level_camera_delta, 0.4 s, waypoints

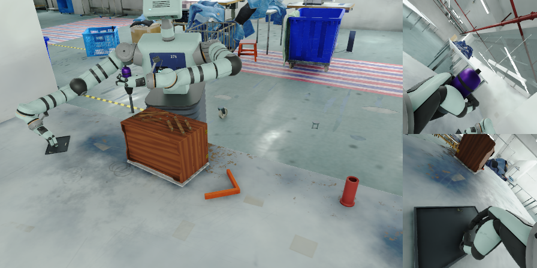R -733 749 1257, 9 99 11, 77 0 -64, 4, tips 15 28 90, 15 51 91, 6 37 57. L -344 384 1164, -89 -8 44, 45 -3 89, 0, tips 11 -38 97, 17 -27 97, 5 -37 69. Base. Camera 750, -2 49 87, 100 4 0

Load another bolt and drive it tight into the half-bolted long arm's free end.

R513499491500500500501t500499500i500501500m500500505 L500500501500500500500t514486494i504518486m500500493 B500499500
